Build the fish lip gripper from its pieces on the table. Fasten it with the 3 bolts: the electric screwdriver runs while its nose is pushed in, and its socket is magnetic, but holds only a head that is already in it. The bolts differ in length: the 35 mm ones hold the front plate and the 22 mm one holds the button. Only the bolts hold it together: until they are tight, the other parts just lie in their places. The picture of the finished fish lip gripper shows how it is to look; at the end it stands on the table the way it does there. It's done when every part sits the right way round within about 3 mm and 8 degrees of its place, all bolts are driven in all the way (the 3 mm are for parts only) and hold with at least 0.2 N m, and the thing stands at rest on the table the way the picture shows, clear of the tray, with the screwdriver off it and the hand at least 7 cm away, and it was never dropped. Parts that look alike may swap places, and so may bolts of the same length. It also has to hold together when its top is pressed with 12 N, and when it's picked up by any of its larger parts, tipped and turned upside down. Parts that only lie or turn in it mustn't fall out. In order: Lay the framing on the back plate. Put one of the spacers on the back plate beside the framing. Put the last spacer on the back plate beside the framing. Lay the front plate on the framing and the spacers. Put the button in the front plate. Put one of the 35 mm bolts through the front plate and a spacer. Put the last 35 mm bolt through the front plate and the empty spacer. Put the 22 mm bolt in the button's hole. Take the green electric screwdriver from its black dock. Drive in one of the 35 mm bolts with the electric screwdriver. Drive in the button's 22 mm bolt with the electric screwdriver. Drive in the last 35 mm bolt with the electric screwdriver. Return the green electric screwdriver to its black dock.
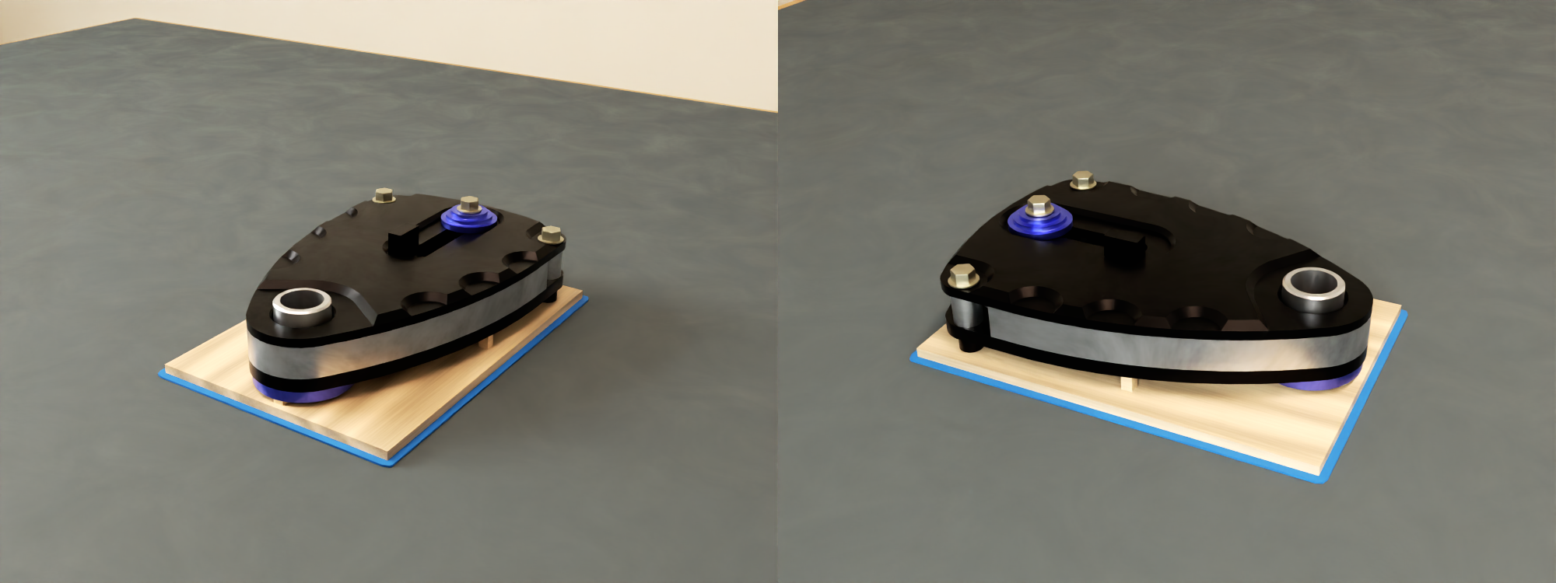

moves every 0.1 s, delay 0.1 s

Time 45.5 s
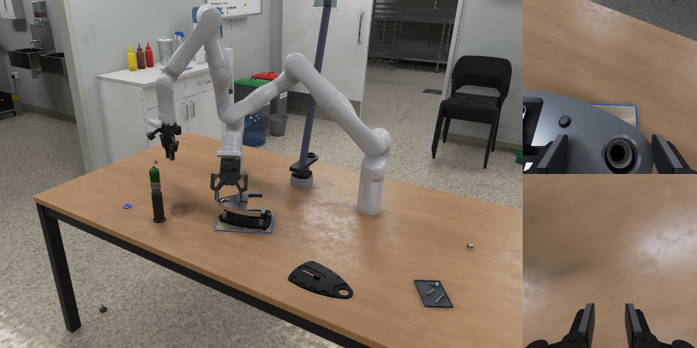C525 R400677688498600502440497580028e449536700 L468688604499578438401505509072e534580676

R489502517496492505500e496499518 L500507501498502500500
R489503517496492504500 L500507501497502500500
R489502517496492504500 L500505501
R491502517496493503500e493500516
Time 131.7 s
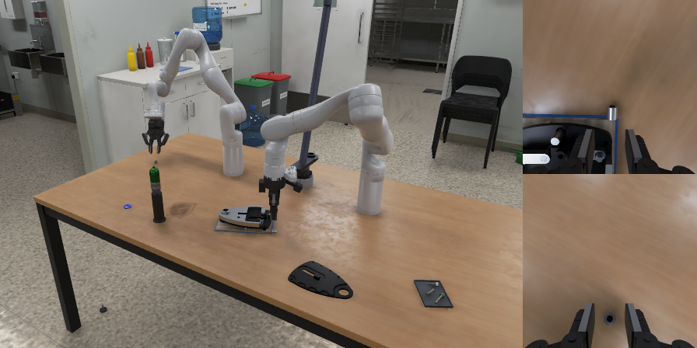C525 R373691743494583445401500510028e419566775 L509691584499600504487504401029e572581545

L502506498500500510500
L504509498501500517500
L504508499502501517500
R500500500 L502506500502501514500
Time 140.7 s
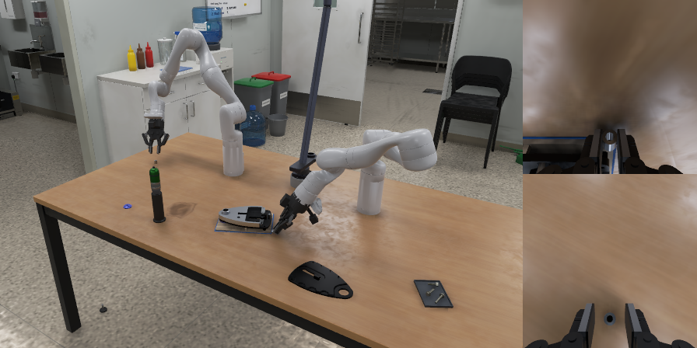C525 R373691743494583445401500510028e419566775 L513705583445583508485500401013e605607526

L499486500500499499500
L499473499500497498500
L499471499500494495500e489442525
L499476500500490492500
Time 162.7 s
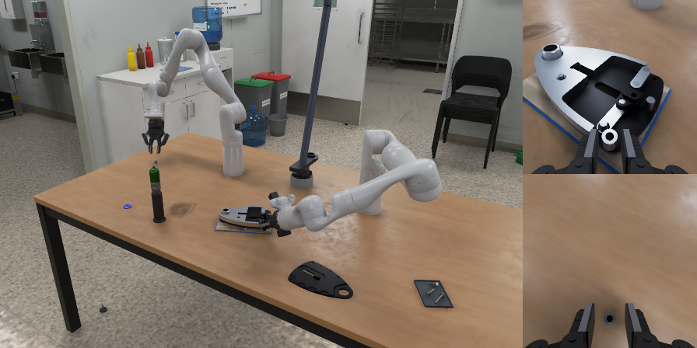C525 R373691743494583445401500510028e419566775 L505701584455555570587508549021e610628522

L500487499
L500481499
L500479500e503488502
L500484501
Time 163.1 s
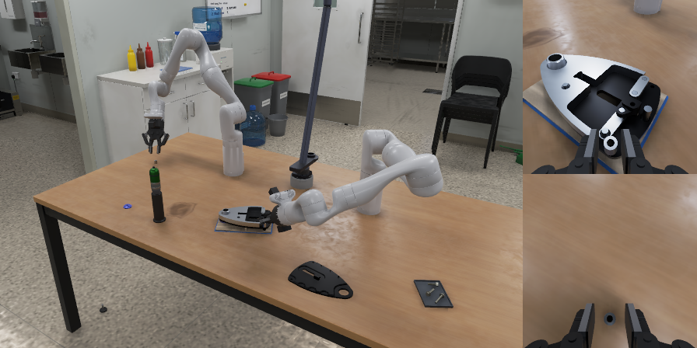C525 R373691743494583445401500510028e419566775 L505695583455555570587508549021e611625522

L500492500
hold
hold
hold
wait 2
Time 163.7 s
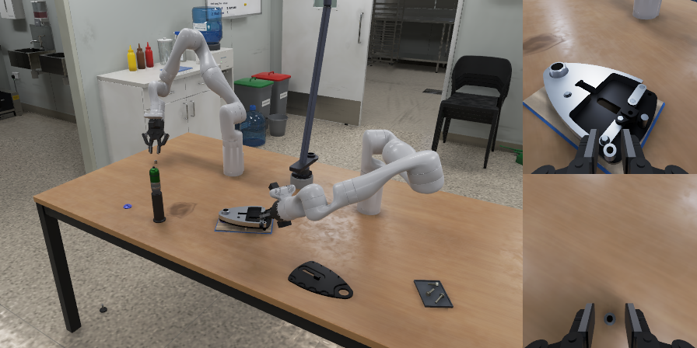C525 R373691743494583445401500510028e419566775 L505692584455555570587508549021e612622522

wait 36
R500502500
R500511500
R500519499
R500519499
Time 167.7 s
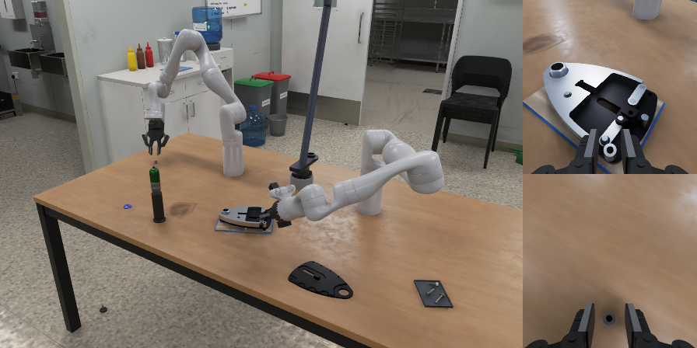C525 R373694743494583445401500510028e419567776 L505692584455555570587508549021e612623522

R500514499
R500511500
R501509500
R500505501
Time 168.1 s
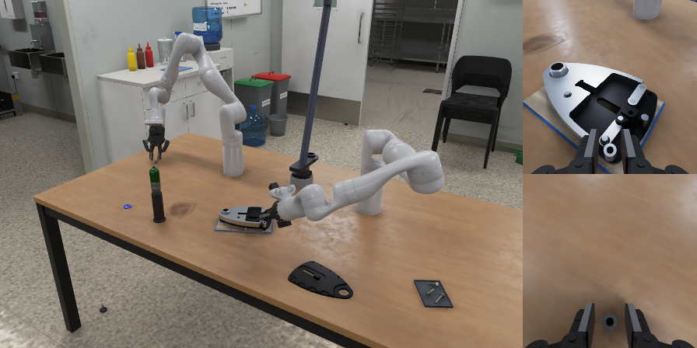C525 R373700743494583445401500510028e416572779 L505692584455555570587508549021e612623522

hold
hold
R500500500500500500483
hold
hold
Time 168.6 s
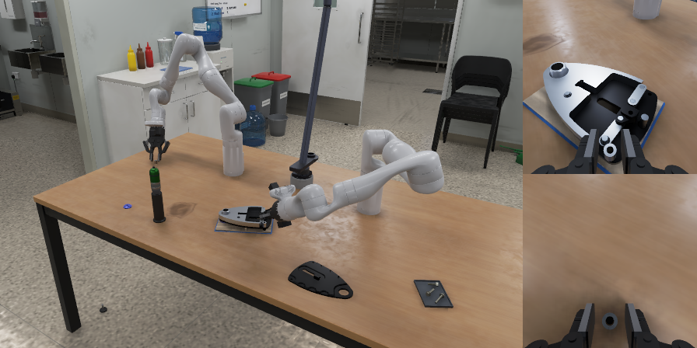C525 R373701743494583445401500510027e416573779 L505692584455555570587508549021e612623522

hold
hold
R500500500500500500497
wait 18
R500498499 L500499499499499499506
R502486498500499500500 L502498495494494496500
R505474495500498500500 L504497491489489493500
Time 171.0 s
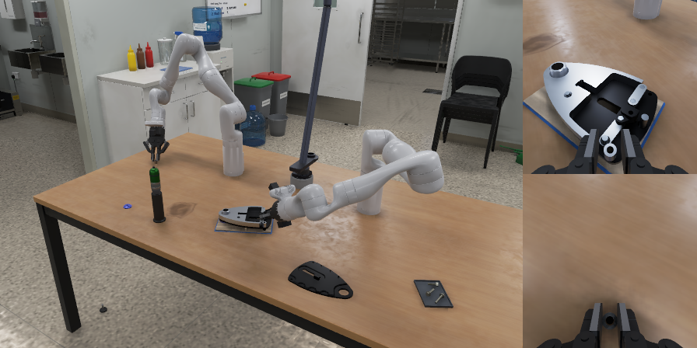C525 R373700743494583445401500510013e416573779 L505692584455556570587507550021e612622522

R514472486500494500500 L506494488486485490500
R525478474500488500500 L508494487484482487500
R533485467500485500500 L508493487484481486500
R537491465500484500500 L508493488486481485500
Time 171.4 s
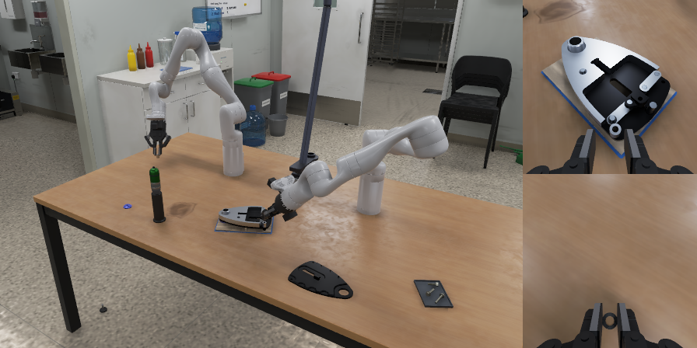C525 R379690737499583444400500501013e420564773 L507690579453574548576507565027e611594531

R539496463500483499500 L508493486487481484500
R539498462500483499500 L508493486488481484500
R540499463500483500500 L509492485490480484500
R540500464500483500500 L509492485491479483500
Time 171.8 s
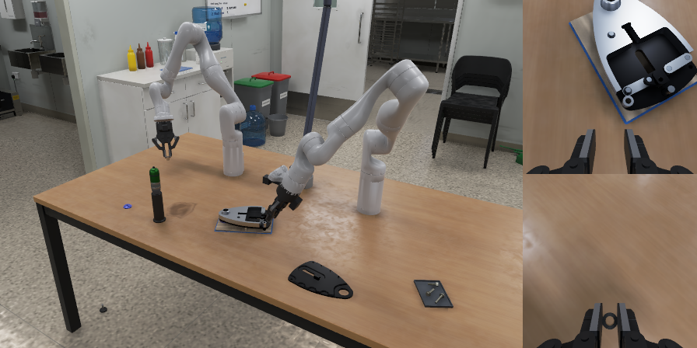C525 R395688722513583446403500477013e421558766 L510687574462590520556505582027e598563553

R539499464500483500500 L509492485492479483500e457467559
R538497463500483499500 L509492486494478483500e458476554
R538497463500483499500 L509491484496477485500
R539497463500483500500 L509492484498476486500
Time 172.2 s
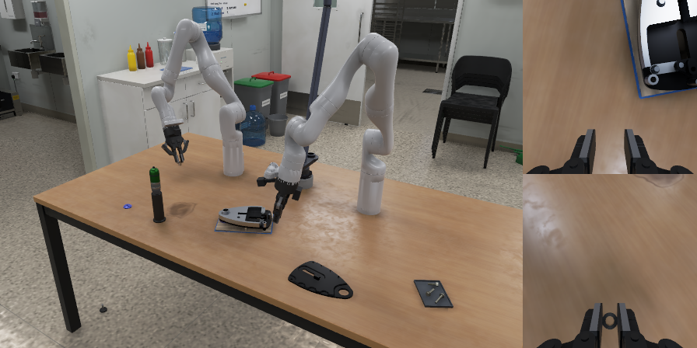C525 R412687707526583451412500453013e420555758 L514684568482598501529504596027e582549576

R540498463500483500500 L510494483499475488500
R540499464500483500500 L510495483500475490500
R539499464500483500500 L510497482500474493500
R538499464500484500500 L510498483500473497500
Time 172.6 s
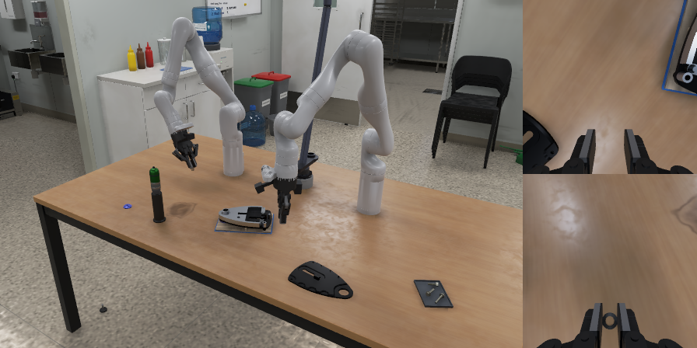C525 R428687691537583460426500432013e415553747 L518680561499600497493503600027e574548583

R538498464499484500500 L510499483500473499500
R538497463499483500500e487500458 L510497482500472500500
R538496463500483500500 L510497482500472500500
R538496464500484500500 L511496482500473500500
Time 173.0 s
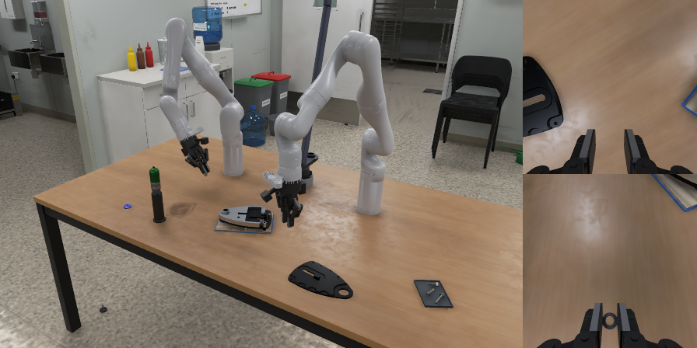C525 R442687678545583468442500418013e409553731 L521679555503600497459504591027e573548583

R538497464499484499500 L511496482500473500500
R537499463499484499500 L511496482500473500500
R537499462499483500500 L511497483500473500500
R538498463499483500500 L510497482500472500500
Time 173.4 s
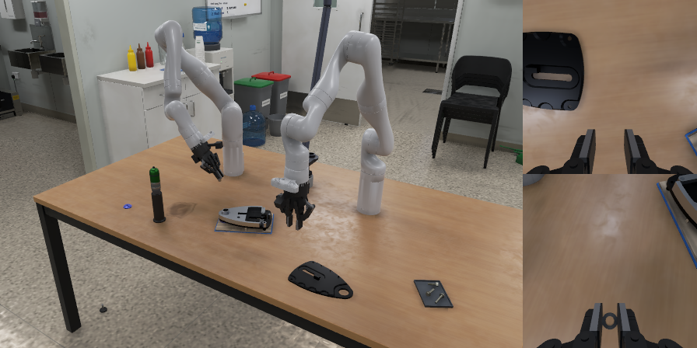C525 R460685661553583482467501405013e406554709 L526678546503600499422503563027e573548584

R538497462499484500500e513505443 L509497481499472500500
R538497462500484500500 L510499481498473500500
R539498462500483500500 L510501481496474500500
R540499464500483500500 L510501481494473500500
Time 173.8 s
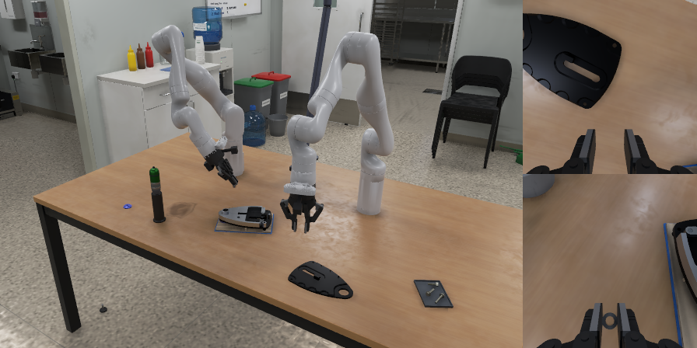C525 R474685647555583494489500401013e410556684 L529676539503600500405503531027e573548584

R539500464499484500500 L510501482493473500500
R537500464499484499500 L511501482492474499500
R535501466499485499500 L510502484491475497500e476503517
R533503469500486500500 L509504484490475496500e465507522
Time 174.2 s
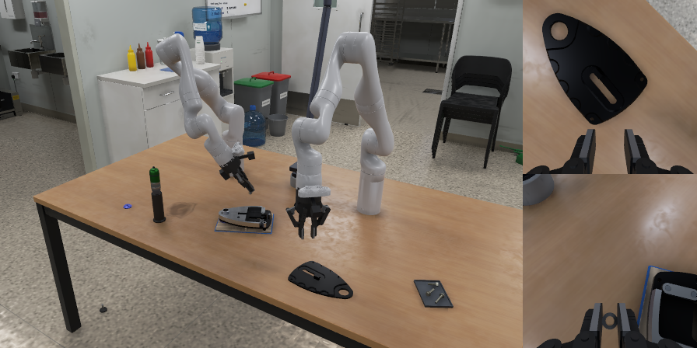C525 R492684630555583509517500401013e419563662 L534677530505600492401504486027e569548587

R528505476500488500500 L510506484490475495500e457512523
R520507482500491500500 L511507484490475494500e453519521
R513511488499495500500 L510510485490476493500
R508514492499497500500 L509514485491477493500
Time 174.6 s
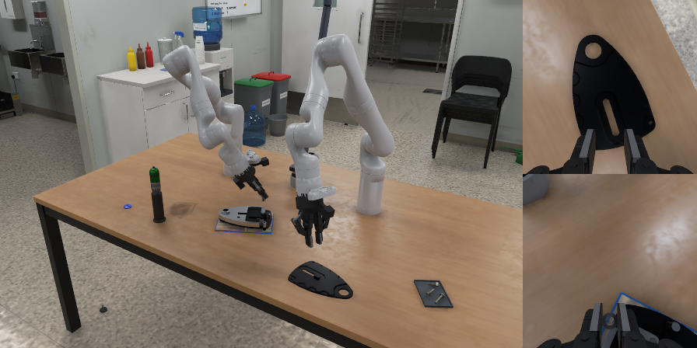C525 R503686619552583519534500406013e428571647 L538679523516597482414505450027e553553595

R504510496 L507519489494484494500
L504520493497491496500
L501513497
hold
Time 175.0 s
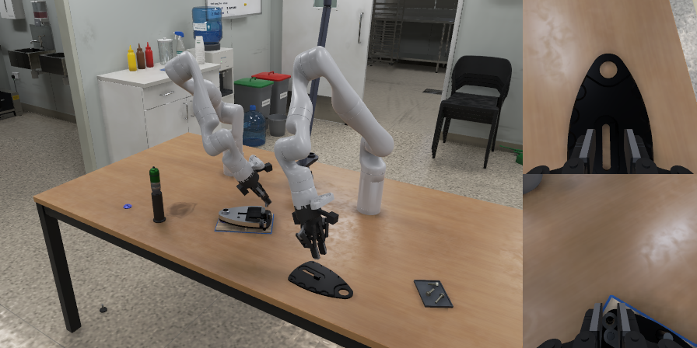C525 R505690617552583520537500407013e429574642 L540687518528593479429506429027e539563596

L499499500499500500500
hold
hold
hold
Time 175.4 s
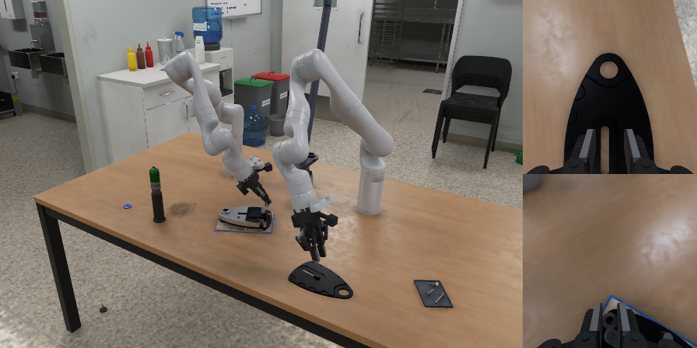C525 R505690617552583520537500407013e429574643 L540688517529593478430505429027e538564596

hold
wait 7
R500500500501500500500
hold
hold
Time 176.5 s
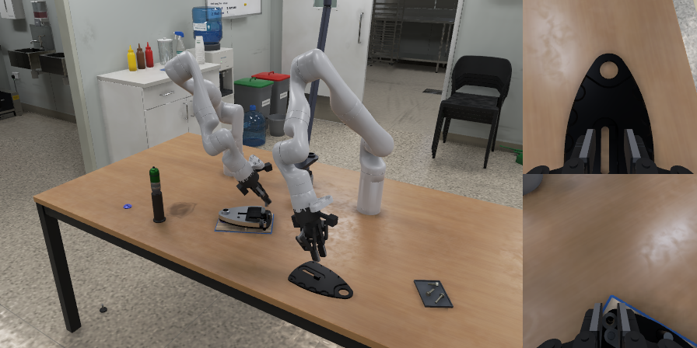C525 R505690617552583521537500407013e429574643 L540688517529593478430505429027e538564596

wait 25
R500501500
R501505500
R503509500
R502511500
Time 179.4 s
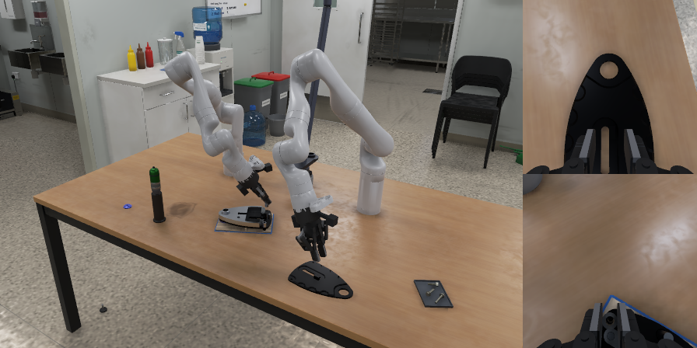C525 R505691617552583521536500407013e429575642 L540688517529593478430505429027e538564596

R500510500
R498507499
R499504499
R499502499
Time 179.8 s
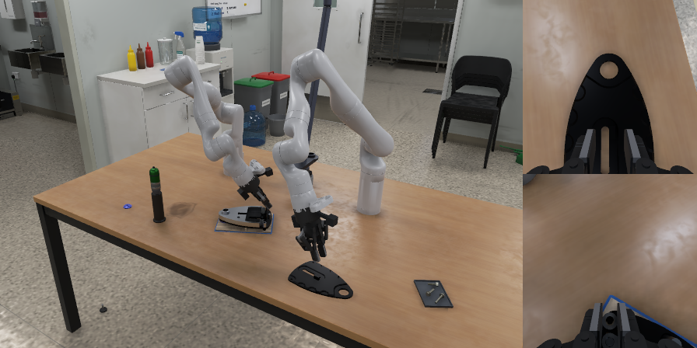C525 R506695617552583521537501407013e429578640 L540688517529593478430505429027e538564596

hold
hold
hold
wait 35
R500500500500500500507
